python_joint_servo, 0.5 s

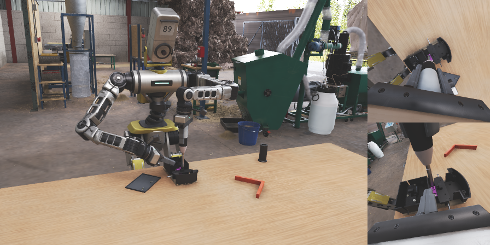R joints 33 38 -49 92 -75 56 -70, 428 -45 71, 0 88 -47, 100 -1 0, 0. L joints 87 14 -86 89 -93 93 -57, 441 3 182, 0 0 -100, 76 -66 0, 36. Torso joints 393. Base. Camera 1658 -474 643, -89 35 -28, 36 93 3
right.servo_j([0.569, 0.670, -0.864, 1.612, -1.316, 0.972, -1.229])
right.gripper.move(0.000)
left.servo_j([1.526, 0.244, -1.496, 1.547, -1.622, 1.630, -0.988])
left.gripper.move(0.036)
torso.move(0.393)
base.move(0.000, 0.000, 0.000)

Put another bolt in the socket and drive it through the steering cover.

left.servo_j([1.521, 0.243, -1.499, 1.547, -1.627, 1.625, -0.988])
left.gripper.move(0.026)
